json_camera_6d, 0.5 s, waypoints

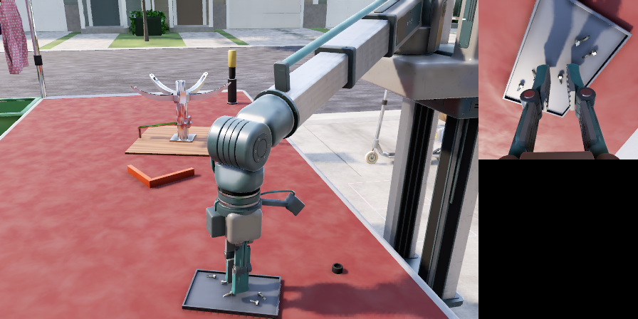R -4 190 684, -2 94 35, 35 34 -87, 18. Base. Camera 456, 0 -93 -36
{"arm": {"position": [-0.004, 0.190, 0.684], "rotation": [0.935, -0.107, 0.338, 0.354, 0.335, -0.873], "gripper": 0.018}, "base": [0.000, 0.000, 0.000]}

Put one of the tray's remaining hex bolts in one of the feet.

{"arm": {"position": [-0.004, 0.200, 0.686], "rotation": [0.930, -0.115, 0.349, 0.367, 0.341, -0.865], "gripper": 0.010}, "base": [0.000, 0.000, 0.000]}
